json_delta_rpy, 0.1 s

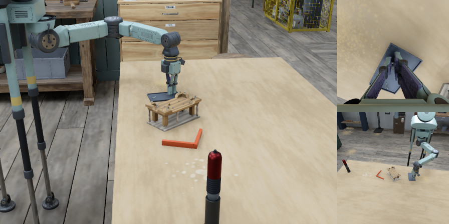R 807 -44 24, 0 0 -100, 64 -77 0, 6. Base. Camera 704 -1945 760, 4 91 -41, 100 -5 0

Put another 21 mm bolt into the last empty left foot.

{"arm": {"position": {"x": -1.2, "y": -8.5, "z": 14.5}, "rotation": {"roll": 0.8, "pitch": -1.3, "yaw": -2.0}, "grip": 0.04}}
